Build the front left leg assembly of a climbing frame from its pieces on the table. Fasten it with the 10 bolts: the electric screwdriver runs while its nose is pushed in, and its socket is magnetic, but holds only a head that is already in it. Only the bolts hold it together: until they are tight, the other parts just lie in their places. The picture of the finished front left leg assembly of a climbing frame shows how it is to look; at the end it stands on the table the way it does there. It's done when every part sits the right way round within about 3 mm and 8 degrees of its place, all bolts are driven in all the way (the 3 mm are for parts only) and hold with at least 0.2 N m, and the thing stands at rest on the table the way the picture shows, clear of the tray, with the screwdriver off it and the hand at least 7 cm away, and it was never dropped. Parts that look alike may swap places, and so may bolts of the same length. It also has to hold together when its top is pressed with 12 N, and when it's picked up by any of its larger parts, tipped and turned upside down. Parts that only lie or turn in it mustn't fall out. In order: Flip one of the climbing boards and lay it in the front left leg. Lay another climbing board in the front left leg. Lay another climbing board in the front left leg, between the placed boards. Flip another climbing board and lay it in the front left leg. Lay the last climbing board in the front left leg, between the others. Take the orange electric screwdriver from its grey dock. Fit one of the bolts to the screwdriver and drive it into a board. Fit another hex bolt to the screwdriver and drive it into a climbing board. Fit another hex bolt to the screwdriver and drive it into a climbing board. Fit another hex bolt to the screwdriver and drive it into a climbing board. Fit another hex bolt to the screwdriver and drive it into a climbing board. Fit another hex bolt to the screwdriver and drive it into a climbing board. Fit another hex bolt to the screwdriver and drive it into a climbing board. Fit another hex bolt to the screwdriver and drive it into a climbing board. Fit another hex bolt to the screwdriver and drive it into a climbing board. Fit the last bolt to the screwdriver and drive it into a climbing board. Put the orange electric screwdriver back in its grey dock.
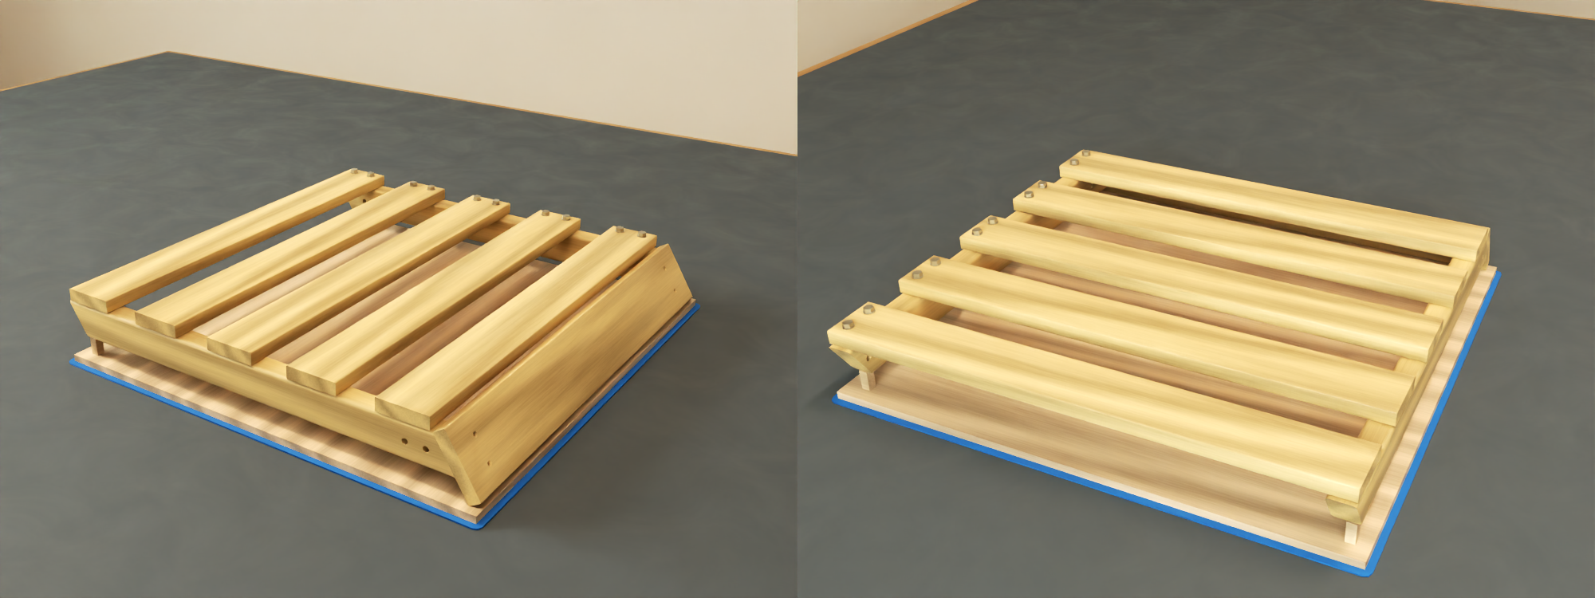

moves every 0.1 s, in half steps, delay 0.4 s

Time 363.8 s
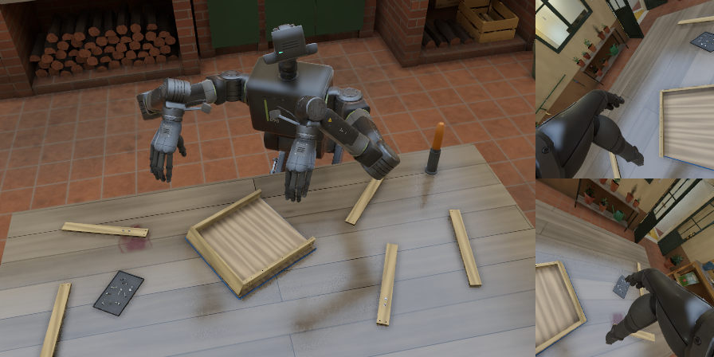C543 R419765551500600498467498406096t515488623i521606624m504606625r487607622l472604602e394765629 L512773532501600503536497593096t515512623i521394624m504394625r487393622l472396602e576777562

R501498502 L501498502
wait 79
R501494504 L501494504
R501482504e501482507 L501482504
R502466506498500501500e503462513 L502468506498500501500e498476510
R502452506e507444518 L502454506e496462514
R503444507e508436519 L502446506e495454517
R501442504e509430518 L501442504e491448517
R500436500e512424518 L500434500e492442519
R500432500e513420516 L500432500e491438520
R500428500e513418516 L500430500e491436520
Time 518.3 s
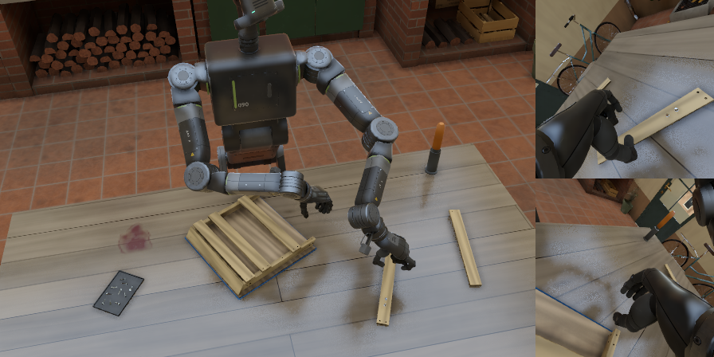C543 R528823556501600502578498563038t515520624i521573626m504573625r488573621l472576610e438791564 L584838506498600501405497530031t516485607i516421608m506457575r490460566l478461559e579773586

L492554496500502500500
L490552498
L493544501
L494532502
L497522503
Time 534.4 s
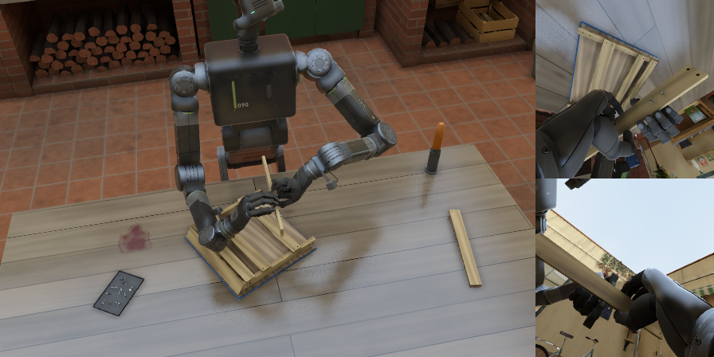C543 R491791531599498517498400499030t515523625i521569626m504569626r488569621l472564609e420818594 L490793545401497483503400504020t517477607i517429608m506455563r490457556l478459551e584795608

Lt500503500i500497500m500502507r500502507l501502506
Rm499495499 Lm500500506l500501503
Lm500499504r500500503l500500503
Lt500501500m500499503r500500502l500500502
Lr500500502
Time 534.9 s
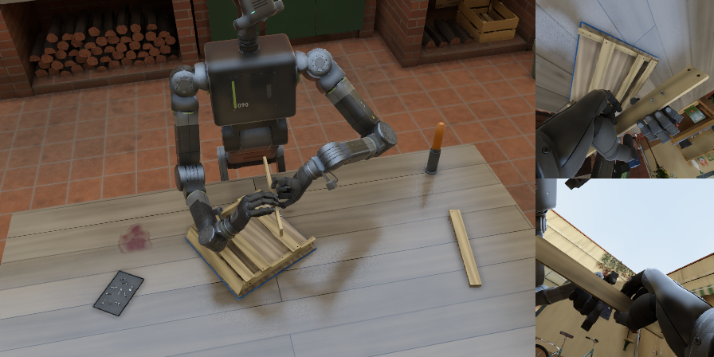C543 R491791531599498517498400499031t515523625i521568626m504569625r488569621l472564609e420818594 L490793545401497483502400504029t515483607i516421607m506457568r490459560l478459554e584795608

hold
Lr500500501l501500501
Lr500500501
hold
Ll500501501
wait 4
L511498504
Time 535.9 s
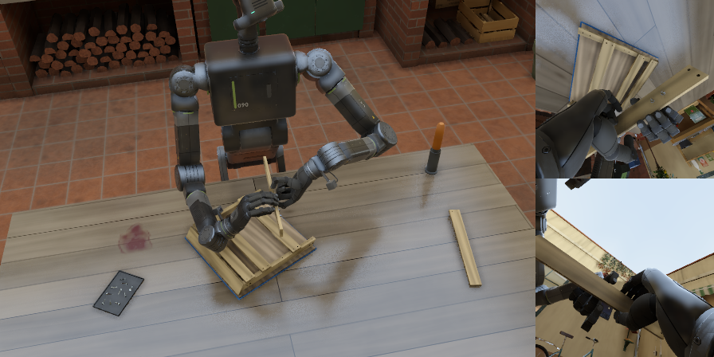C543 R491791531599498517498400499030t515523625i521568626m503569626r488569621l472564609e420818594 L490793545401497483502400504031t516484607i516421607m506457574r490460566l479461560e584795608

L528498506
R501498504498500501500 L553498509497500497500
R501498507497500505500 L574498512492500491500
R505502516491500517500 L582494509482500478500
R508508527482498532500m501496498 L581488502474500464500
R514512537476496547500 L575484494465502453500
R517516543471494557500 L571484489459504446500
R520518548468492562500 L565484489457508443500
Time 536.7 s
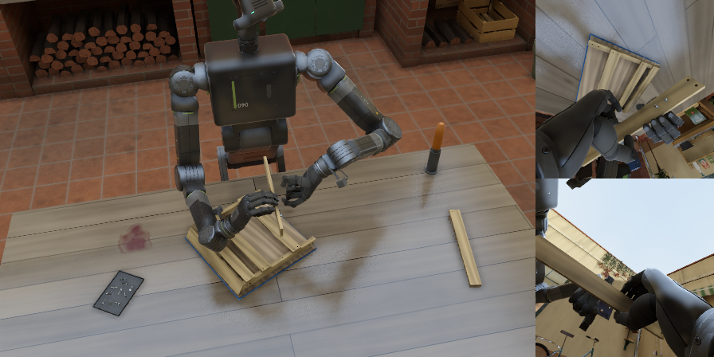C543 R492791532599500517500400500030t515523625i521568626m503569626r488569621l472564609e420818594 L500793546401499483500400506031t516484607i516421607m506457574r490460566l479461560e590792614

R523518548469490563500e444462455 L564482490458512441500
R527518550470488565500 L564484490461516442500
R527520550473484565500 L565486489462518440500
R528522552474482564500t501515496 L565488489465522441500
R528522552476482566500m500496499 L565486489467526439500
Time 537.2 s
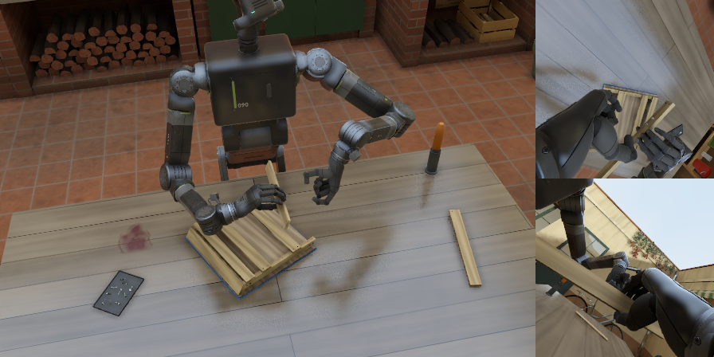C543 R497795541588544516540411522031t515523625i521568626m504569625r488569621l472564609e407814590 L521792544408533481462415537031t516484607i516421607m506457574r490460566l479461560e600780618

R528522552478482566500 L564488490471528441500
R529524549481480566500 L562488491474530439500
R524532542485482555500 L561488492477534439500
R516542533489486544500 L559490491480536439500
R509556521494492528500 L558490489484536441500
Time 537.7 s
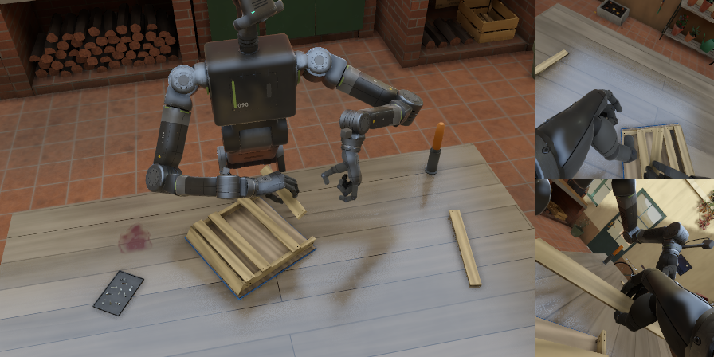C543 R505802554547588510575454547030t515523624i521568626m504569625r488569621l472564609e404802574 L540791540432570479438461568031t516484607i516421607m506457574r490460566l479461560e606771622

R503568510497496512500 L558490489488538440500
R499574506500498503500 L557490491492538442500
R500572503 L552492492495536445500
R500556500 L539494494496526460500
R498540501 L526496497499516473500
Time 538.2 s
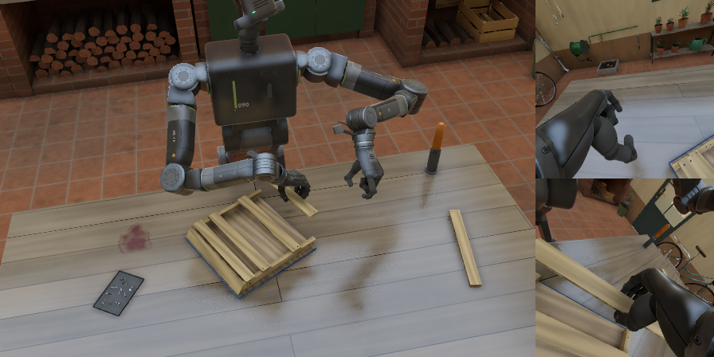C543 R511814564503600502579497561030t515523624i521569626m504569625r488569621l472564609e419793563 L560789536469592477455507589031t516484607i516421607m506457574r490460566l479461560e610764628

R497518500 L511498501500508487500
R497506500
hold
L497498500500500500500
hold
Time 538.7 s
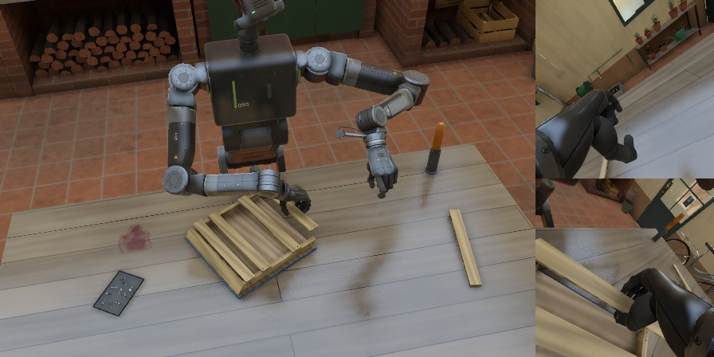C543 R511830565501600502579498562030t515523624i521569626m504569625r488569621l472564609e419798568 L573787533502597477486523596031t516484607i516421607m506457574r490460566l479461560e612760632

hold
hold
hold
hold
hold
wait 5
